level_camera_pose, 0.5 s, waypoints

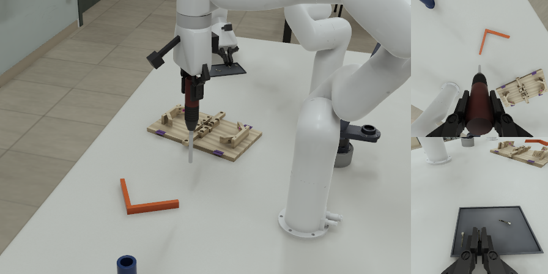R 122 867 2059, 24 54 -80, -96 0 -29, 6. L -8 561 1166, 1 100 0, -50 0 87, 34. Camera 896, 2 51 86, 100 -4 0
R531717765524554420404500471006 L498640542501600500450500587034

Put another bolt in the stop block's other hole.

R530709764524555420404499471005 L498640541501600500450500587000
